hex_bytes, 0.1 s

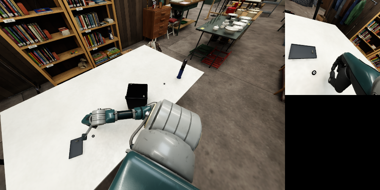R -339 636 224, -9 100 -1, -94 -8 34, 0, tips 17 37 105, 19 54 108, 7 44 69, -10 41 61, -21 40 55. Base. Head -64 52. Camera 714, 0 79 61, 100 0 0

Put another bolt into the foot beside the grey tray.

82A8007EA81C88674DFFF800800800800800800800800800800800800800800800800800800800800
